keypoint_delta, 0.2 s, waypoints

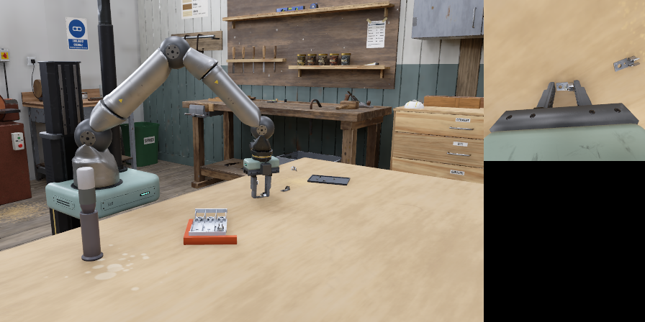R 61 417 1383, -2 100 5, 93 0 38, 37. Base. Camera 430, 0 22 98, 100 0 0

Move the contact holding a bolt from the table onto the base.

R500502501504500502496500498
